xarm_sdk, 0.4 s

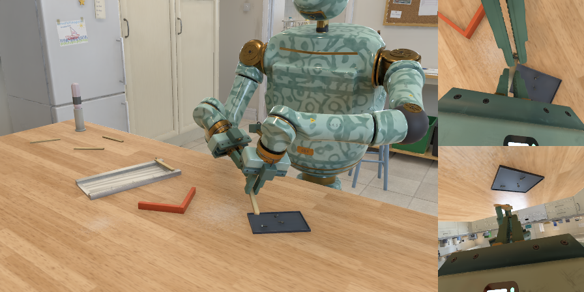R 521 -3 890, 22 79 -57, -97 25 -2, 6. L 547 24 855, -11 -40 -91, -74 64 -19, 11. Base. Camera 1319 471 1286, -77 -55 -33, -58 81 1
right.set_servo_cartesian([521.4, -2.8, 889.9, -178.0, 55.3, -102.9])
right.set_gripper_position(48)
left.set_servo_cartesian([546.7, 23.9, 854.8, -168.2, -22.0, -135.2])
left.set_gripper_position(84)
base.move(0.0, 0.0, 0.0)

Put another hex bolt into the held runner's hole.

right.set_servo_cartesian([521.0, 0.0, 887.7, -178.1, 55.2, -102.9])
right.set_gripper_position(3)
left.set_servo_cartesian([546.9, 24.2, 855.3, -168.1, -22.0, -135.2])
left.set_gripper_position(0)
